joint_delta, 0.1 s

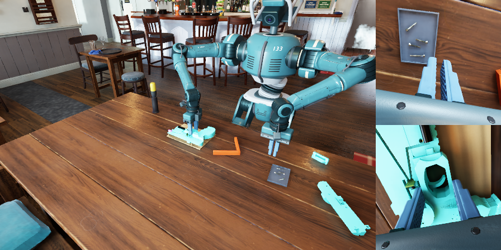R joints 95 42 -124 98 -90 59 145, 450 -221 805, -1 1 -100, -100 0 1, 41. L joints 102 39 -123 94 -81 65 -129, 487 214 869, -1 1 -100, 1 -100 -1, 8. Torso joints 385. Base. Camera 1279 373 1443, -69 -52 -51, -59 80 -3

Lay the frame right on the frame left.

R499502502498505498494514 L500500500500500500500501 B500500500
